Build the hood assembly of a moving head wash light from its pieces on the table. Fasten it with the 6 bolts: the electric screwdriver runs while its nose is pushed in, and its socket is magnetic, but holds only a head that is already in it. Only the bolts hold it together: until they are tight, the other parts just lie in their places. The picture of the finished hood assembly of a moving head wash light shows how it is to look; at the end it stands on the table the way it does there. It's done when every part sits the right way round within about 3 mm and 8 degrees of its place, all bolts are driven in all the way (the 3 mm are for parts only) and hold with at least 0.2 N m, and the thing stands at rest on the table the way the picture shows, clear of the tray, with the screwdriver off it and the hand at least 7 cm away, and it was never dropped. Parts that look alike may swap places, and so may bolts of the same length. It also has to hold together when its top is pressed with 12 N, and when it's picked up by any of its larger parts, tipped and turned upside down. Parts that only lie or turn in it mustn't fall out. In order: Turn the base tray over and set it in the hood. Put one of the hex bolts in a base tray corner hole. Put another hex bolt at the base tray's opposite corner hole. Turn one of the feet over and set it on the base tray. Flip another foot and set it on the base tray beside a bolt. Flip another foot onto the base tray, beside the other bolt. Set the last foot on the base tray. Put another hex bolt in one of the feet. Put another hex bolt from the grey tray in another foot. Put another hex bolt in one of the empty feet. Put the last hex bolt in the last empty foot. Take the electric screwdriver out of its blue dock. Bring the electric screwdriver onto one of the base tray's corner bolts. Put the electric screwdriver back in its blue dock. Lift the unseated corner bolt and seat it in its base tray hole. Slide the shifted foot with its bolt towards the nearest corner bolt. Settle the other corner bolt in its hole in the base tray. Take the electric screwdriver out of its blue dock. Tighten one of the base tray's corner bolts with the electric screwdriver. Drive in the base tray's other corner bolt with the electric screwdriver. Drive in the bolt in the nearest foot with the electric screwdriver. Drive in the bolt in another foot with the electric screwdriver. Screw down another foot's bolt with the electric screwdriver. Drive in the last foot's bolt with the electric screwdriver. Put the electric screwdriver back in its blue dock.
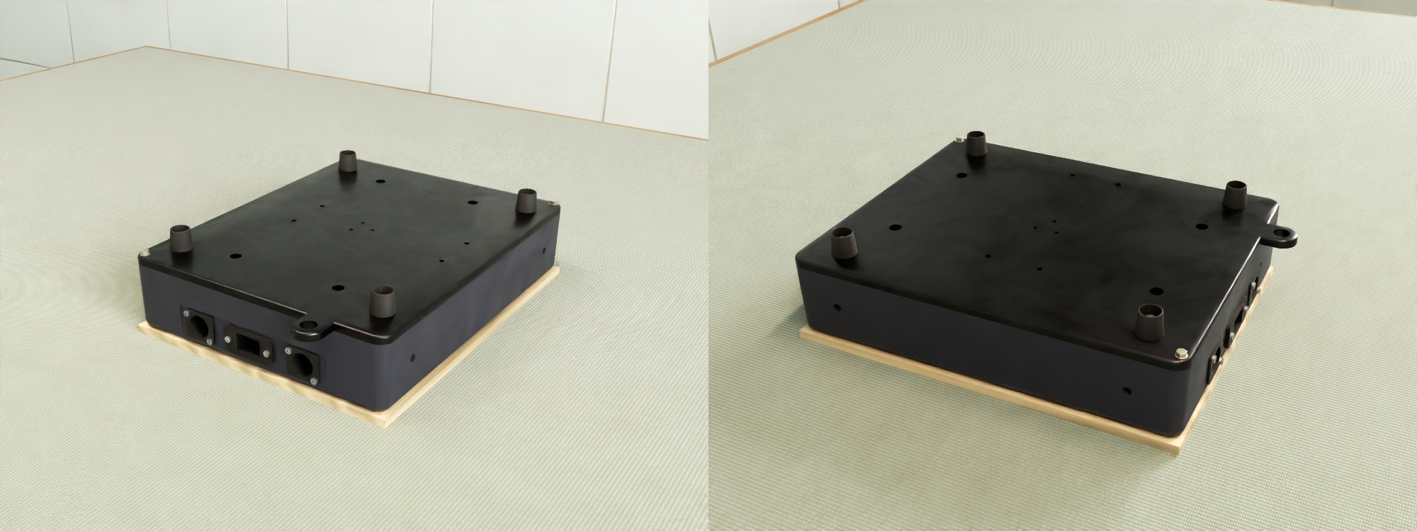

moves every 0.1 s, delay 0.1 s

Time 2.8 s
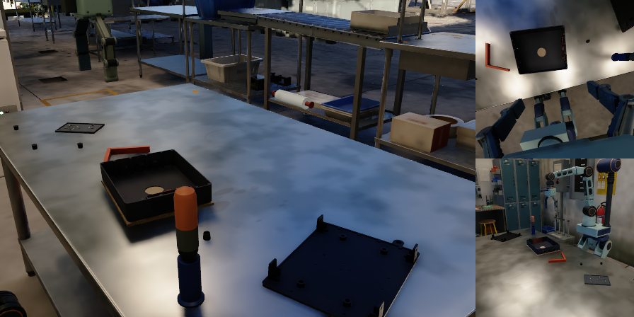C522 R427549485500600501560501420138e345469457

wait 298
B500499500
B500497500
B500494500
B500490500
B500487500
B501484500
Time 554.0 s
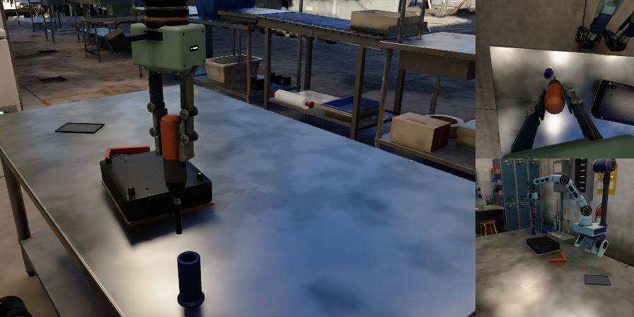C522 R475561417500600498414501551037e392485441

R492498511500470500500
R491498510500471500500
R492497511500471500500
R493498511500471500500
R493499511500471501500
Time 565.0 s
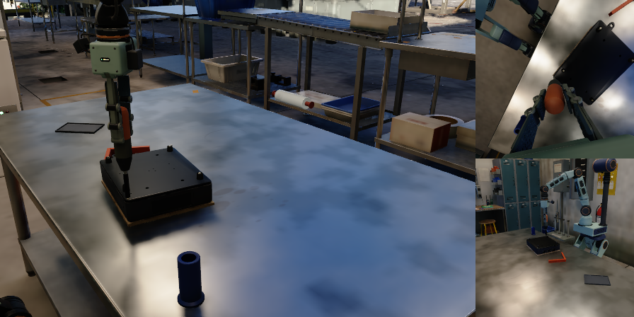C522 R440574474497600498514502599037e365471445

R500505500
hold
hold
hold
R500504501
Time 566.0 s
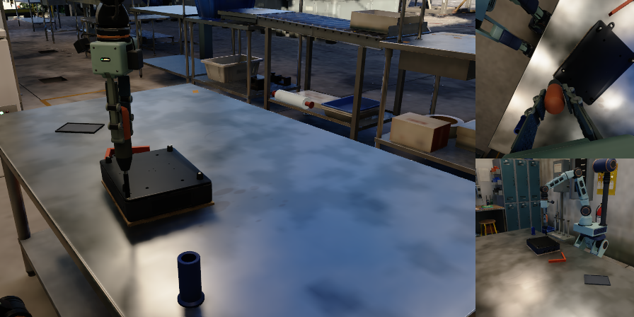C522 R440574474497600498514503599037e366471445

hold
R500504500
hold
hold
R500505500
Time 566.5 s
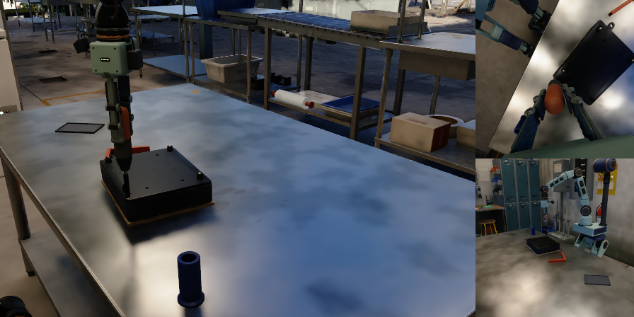C522 R440574474497600498514502599037e365471445

hold
hold
hold
hold
R499504501
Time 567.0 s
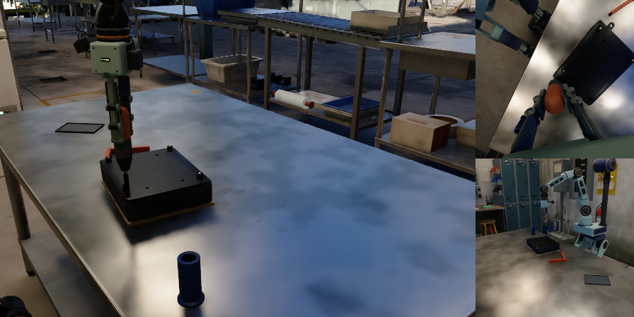C522 R440574474497600498514502599037e365471445

hold
hold
R500504500
hold
Re498500512
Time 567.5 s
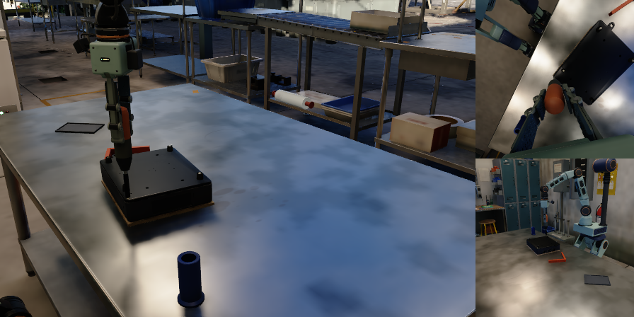C522 R440574474497600498514502599037e365471445

hold
hold
hold
hold
hold
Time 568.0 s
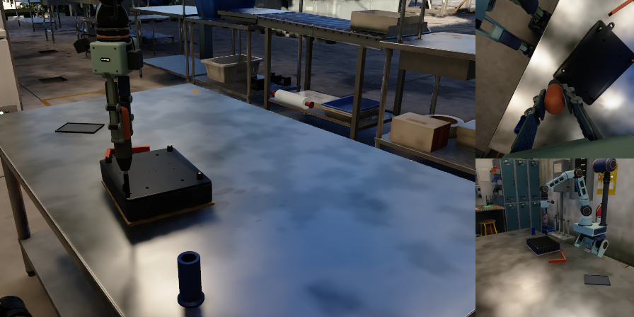C522 R440574474497600498514502599037e364471448

hold
hold
hold
hold
hold
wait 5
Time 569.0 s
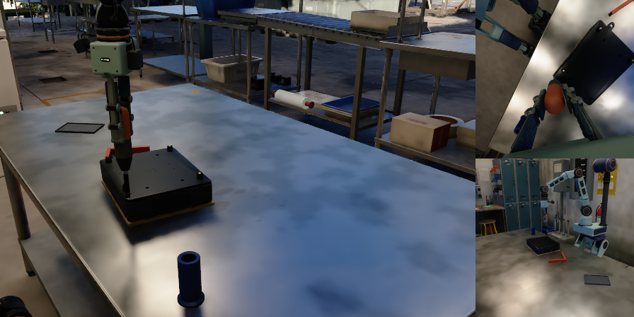C522 R440574474497600498514502599037e364471448

hold
hold
hold
R500505499
hold
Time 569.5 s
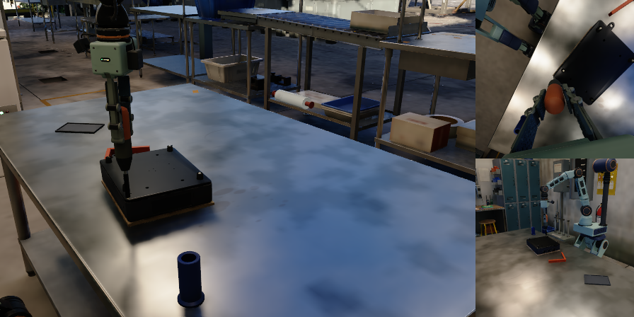C522 R440574474497600498514502599037e364471448

R500504500
R500505501
R500505502
hold
R500504501
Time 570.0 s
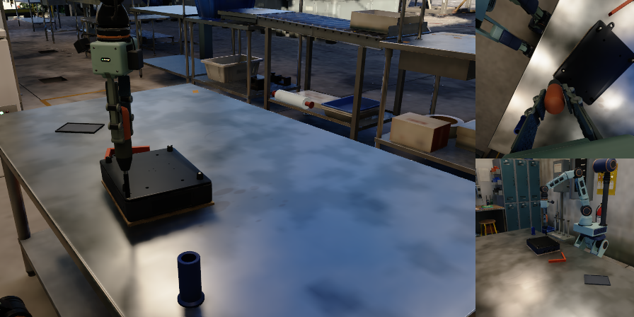C522 R440574474497600498514502599037e365471448

R499504501
hold
hold
hold
hold
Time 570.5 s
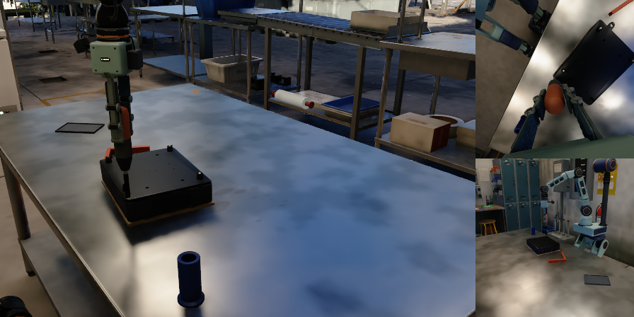C522 R440574474497600498514503599037e364471448

hold
hold
hold
hold
hold
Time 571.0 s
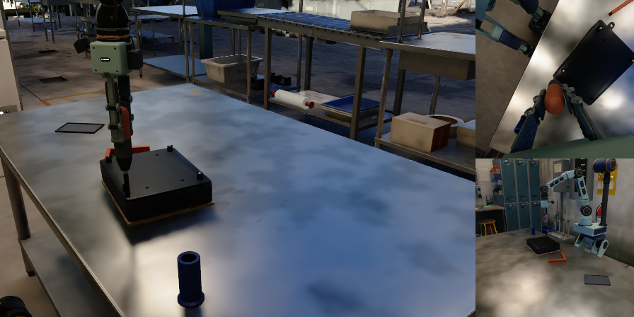C522 R440574474497600498514503599037e364471448

hold
hold
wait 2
R499504501
hold
R498505500
